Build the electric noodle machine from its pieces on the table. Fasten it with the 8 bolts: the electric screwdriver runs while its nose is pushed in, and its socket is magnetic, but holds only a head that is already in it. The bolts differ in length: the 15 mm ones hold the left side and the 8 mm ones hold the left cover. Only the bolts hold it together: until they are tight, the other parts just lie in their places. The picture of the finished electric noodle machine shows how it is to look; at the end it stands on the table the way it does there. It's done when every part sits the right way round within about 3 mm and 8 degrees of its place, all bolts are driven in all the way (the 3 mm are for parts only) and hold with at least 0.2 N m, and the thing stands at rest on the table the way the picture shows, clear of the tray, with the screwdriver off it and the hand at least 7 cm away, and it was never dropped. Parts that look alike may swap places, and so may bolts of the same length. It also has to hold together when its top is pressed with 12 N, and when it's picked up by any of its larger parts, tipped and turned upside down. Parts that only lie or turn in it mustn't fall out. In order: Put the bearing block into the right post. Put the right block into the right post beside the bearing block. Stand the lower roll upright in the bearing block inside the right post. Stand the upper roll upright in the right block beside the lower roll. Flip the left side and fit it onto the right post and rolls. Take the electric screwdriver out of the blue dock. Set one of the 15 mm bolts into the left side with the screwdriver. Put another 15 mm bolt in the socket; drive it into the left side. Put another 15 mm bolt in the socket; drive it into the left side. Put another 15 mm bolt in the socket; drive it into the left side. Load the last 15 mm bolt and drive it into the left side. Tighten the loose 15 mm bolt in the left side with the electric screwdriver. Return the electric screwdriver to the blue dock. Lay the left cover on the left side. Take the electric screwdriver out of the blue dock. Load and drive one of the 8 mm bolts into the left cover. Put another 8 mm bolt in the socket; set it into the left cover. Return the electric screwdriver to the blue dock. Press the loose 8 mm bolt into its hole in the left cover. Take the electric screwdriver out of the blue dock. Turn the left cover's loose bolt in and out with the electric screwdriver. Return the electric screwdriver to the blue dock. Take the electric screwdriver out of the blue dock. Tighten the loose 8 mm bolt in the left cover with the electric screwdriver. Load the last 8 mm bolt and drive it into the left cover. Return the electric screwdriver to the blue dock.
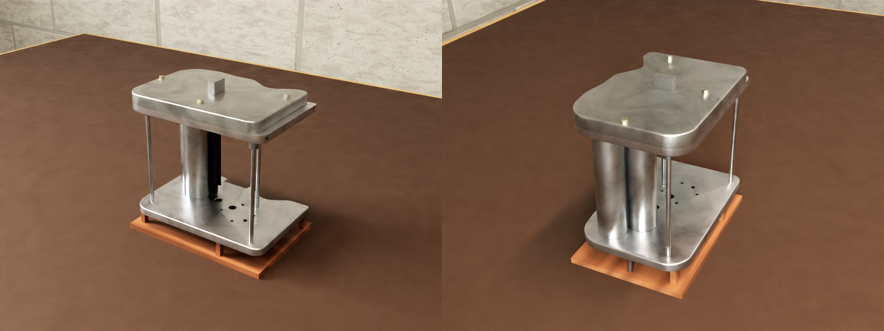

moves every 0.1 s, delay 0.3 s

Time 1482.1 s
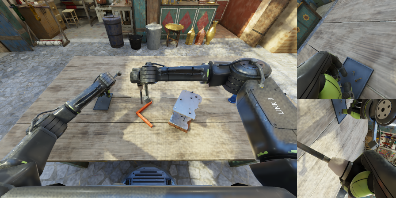C550 R493598368532561573405520525000t515543622i521550625m504544621r488547622l473589609e573547310 L429633367499600502584501446004t517467606i518439608m506456574r490460566l479461559e408590289 E500550

L500498501502516501500
L501499501501513501500
L501499500500509500500
L501499500501506500500
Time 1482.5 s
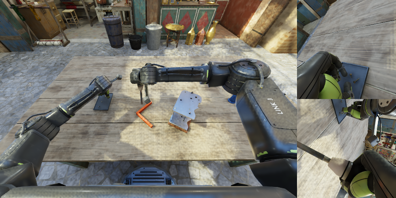C550 R493599369532561573405520525000t515543622i521550625m504544621r488547622l473589609e573548310 L429634368498600503567504426004t517467606i518439608m506456574r490460566l479461559e402590286 E500550

hold
hold
hold
hold
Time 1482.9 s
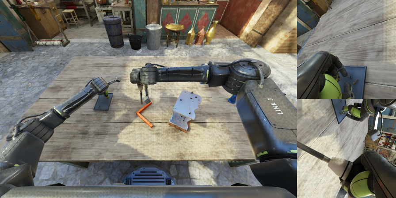C550 R493599369532561573405520525000t515543622i521550625m504544621r488547622l473589609e573548310 L429634369498600505556505417004t517467606i518439608m506456574r490460566l479461559e399589284 E500550

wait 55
Ri497473485
hold
hold
hold
hold
hold
hold
hold
hold
hold
hold
hold
hold
hold
R501498498500500501500
R502498496501500503500
R503499493502500506500
R504499490504499509500
R504499486505499512500
